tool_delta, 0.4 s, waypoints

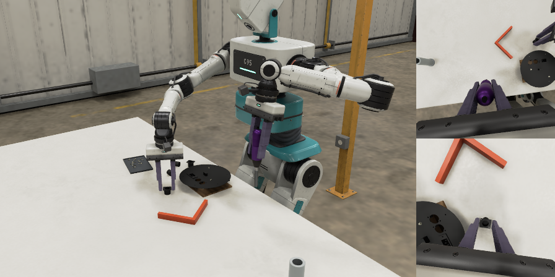R -163 721 1309, 0 100 0, -100 0 -8, 36. L 142 516 1147, -14 98 -9, -56 0 83, 33. Base. Camera 751, -1 38 93, 100 2 0

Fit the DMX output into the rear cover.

R501499499501500500464 L500500499500501500490 B500500500
